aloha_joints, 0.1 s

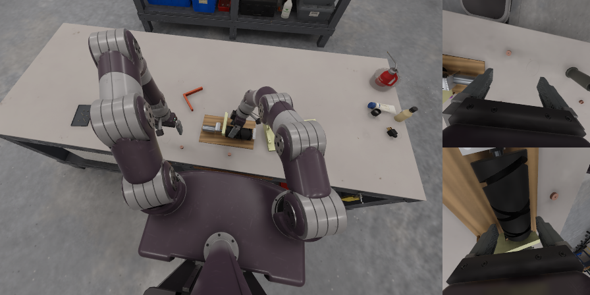R joints -17 75 29 38 29 49 -92, 484 27 63, -23 31 -92, -97 -1 24, 80. L joints 23 40 29 100 0 10 -23, 381 322 152, -1 -1 -100, 0 100 -1, 94. Torso joints 830. Base. Camera 2 11 922, 39 6 -92, 16 -99 0
[0.395, 0.707, 0.512, 1.744, 0.003, 0.179, -0.398, 1.00, -0.298, 1.311, 0.504, 0.665, 0.501, 0.851, -1.607, 0.85, 0.830, 0.000, 0.000, 0.000]

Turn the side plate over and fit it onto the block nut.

[0.395, 0.706, 0.512, 1.745, -0.002, 0.179, -0.393, 1.00, -0.280, 1.219, 0.522, 0.718, 0.484, 0.878, -1.605, 0.85, 0.830, 0.000, 0.000, 0.000]
